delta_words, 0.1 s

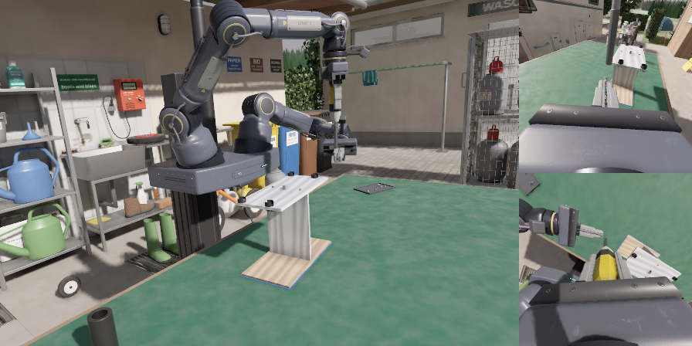R 229 47 1045, 0 100 0, 5 0 -100, 33. L 237 215 1068, -30 19 -94, -95 0 30, 2. Base. Camera 436, -2 23 97, 100 7 0

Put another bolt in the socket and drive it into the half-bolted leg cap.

R down 5 tipaway 0 close 33 L left 2 up 5 near 4 tipaway 0 close 2
